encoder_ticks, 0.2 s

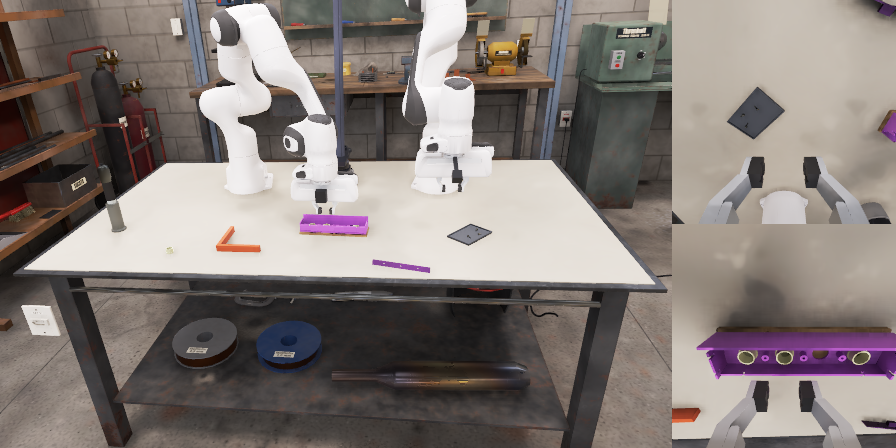R joints 33 23 10 133 -10 25 55, 428 4 73, 0 0 -100, 6 100 0, 26. L joints -35 -4 34 150 4 33 -3, 490 370 170, 0 0 -100, 2 -100 0, 34. Camera 1770 240 674, -89 -14 -43, -13 99 -5
2425,2305,2166,3564,1939,2331,2677,26,1646,2003,2440,3757,2098,2426,2009,34

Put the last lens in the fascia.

2421,2298,2168,3569,1942,2333,2672,26,1646,2003,2440,3757,2098,2426,2009,34
